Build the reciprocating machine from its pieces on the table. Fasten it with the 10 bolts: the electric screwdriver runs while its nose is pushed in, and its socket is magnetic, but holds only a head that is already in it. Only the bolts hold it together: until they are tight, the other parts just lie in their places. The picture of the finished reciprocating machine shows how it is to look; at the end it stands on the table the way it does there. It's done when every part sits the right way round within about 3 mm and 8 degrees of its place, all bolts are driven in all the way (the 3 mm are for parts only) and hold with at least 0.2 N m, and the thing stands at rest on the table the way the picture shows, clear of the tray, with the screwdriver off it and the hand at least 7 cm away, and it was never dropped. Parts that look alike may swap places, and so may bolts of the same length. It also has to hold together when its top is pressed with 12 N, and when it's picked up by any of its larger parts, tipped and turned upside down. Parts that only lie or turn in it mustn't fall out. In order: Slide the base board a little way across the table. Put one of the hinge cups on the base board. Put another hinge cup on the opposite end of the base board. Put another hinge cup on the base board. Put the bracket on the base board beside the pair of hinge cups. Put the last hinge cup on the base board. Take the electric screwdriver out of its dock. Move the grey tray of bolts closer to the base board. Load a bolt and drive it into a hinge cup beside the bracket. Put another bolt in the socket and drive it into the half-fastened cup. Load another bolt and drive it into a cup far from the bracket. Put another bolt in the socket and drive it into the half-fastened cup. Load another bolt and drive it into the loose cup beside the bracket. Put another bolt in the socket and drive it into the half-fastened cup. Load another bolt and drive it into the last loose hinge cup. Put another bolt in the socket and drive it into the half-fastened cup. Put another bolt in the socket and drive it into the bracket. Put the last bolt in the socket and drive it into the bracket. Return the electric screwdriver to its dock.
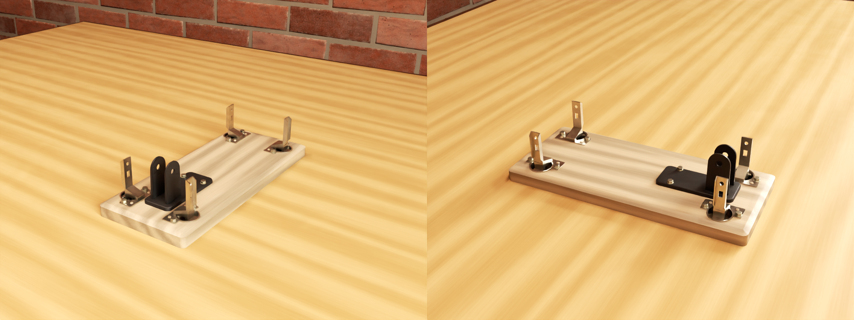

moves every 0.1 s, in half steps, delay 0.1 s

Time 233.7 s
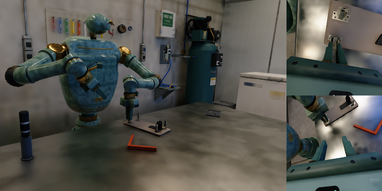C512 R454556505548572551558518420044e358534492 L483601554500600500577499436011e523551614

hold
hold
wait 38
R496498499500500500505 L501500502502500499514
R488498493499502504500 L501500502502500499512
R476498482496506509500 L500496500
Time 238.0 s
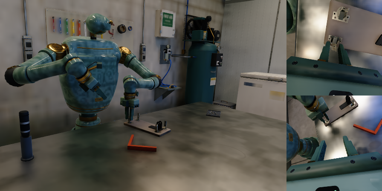C512 R453556505547572550557518420049e358533492 L483601554500600500577500436025e523551614

R460498467493508514500 L500486500
R445498457493510519500 L498474501
R434498445492514523500 L500462500
R427498443490516525504 L507452502500500500510
R422496442490516525500 L519446507500498500500
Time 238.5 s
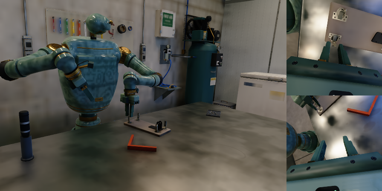C512 R440556493539582541545521414049e351527492 L484595554501600500577500436023e525547612

R422494442490516523503 L534450512500496500518
R424494440488518524500 L551466519500494500500
R425496435486518525500 L567480525500492500527e526486549
R425494437486518525500 L582488528500492500500
R423492438485518523504 L591492529500492500521
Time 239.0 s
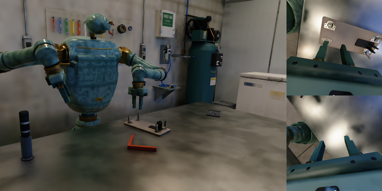C512 R418555476525593526525519405056e342519494 L497585559501600500580499440049e532539619

R423494438485520523500 L595492528500490500500
R425494437485520523500 L595492530502490499509
R425494437485520521500 L594492533502490499500e513494555
R429494443484518519500 L592492535500490500508
R435494449484516519500 L590494536500492500500
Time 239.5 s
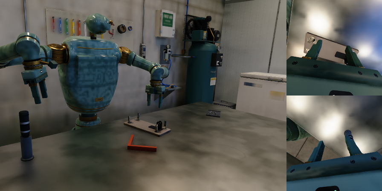C512 R398553459510599510504510401060e336514497 L523583567500600500585500448075e538536636

R448494460487514514505 L590496534499492498509
R463496471490510511500 L590496534499490498500
R477498483 L590496534500490500509
R492500494497502503500 L590496534500490500500
R498500499 L592496533499490498508
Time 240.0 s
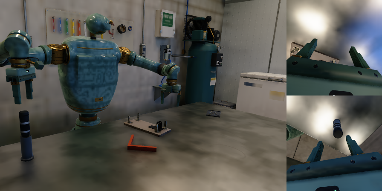C512 R387552451500600501495501400065e334513498 L548582576499600500589501455093e539533647

L594494533499490498500
L594492533499490498509
R500498500500500500503 L594490533499490498500
L589494530502492499500
R500500500500500500497 L580504526502492499500
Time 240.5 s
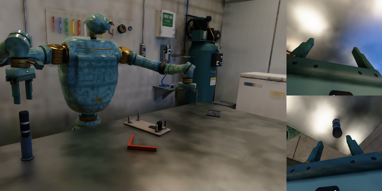C512 R387552450500600500494500400068e334513498 L574580585499600500593501464110e540531649

L565512520499492498500
L547520514
R499498502 L527526509
L511526503501498498500
L502518501
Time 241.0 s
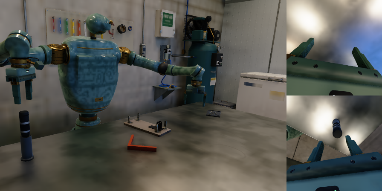C512 R387552451500600500494500400063e334513498 L588585590499600500595501468110e540531643

L500508500499500498500
hold
hold
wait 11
R500500500
R499506498
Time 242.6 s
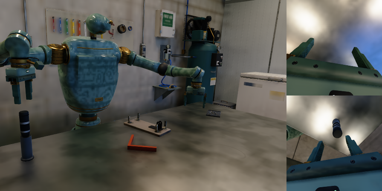C512 R387552451500600500494500400063e334513498 L588587590500600500595500468110e539532643

R500516494
R502532491
R502546491
R502560491
R502568491
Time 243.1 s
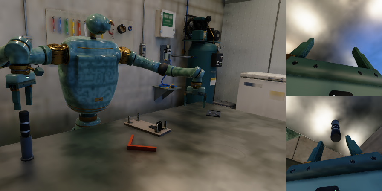C512 R387561448500600501494501400063e335516497 L588587590500600500595500468110e539532643

R501570496
R501566502
R499552502
R496538501
R498522499
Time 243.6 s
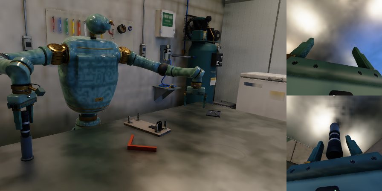C512 R388578448500600501494501400063e335521498 L588587590500600500595500468110e539532643

R498512499
hold
hold
R501498502500500500460
R501498502500500500460
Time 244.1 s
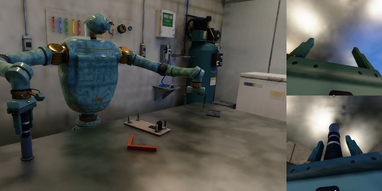C512 R387581447500600500494500400063e335521498 L588587590500600500595500468110e539532643

R500498500500500500460
R500498500500500500467
hold
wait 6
R498494501
R498486501
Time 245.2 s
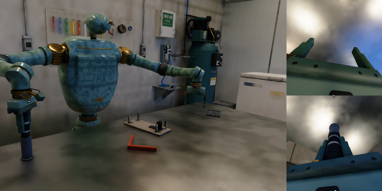C512 R387581447500600501494501400033e335521498 L588587590500600500595500468110e539532643

R500470500
R501454502
R501442502
R501432502
R501428502
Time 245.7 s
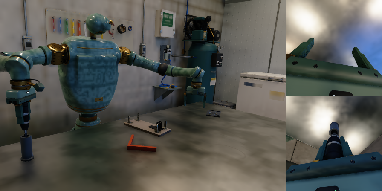C512 R387570447500600500494500400033e335519498 L588587590500600500595500468110e539532643

R502426501
R501432502
R499442502
R499454502
R501468502
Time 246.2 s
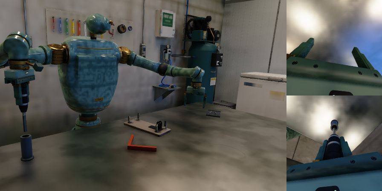C512 R387552448500600501494501400033e336514497 L588587590500600500595500468110e539532643

R501482502
hold
hold
hold
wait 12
B500504500
